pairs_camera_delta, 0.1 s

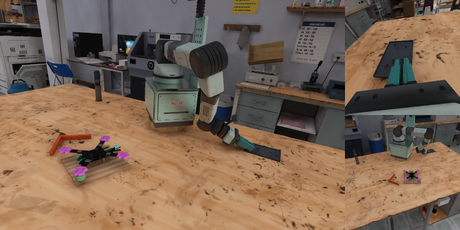R 347 142 896, 86 51 -6, -27 34 -90, 9. Camera 1220, 7 -93 -37

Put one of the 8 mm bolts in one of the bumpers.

position x=+0 y=+2 z=+1 grip=+1
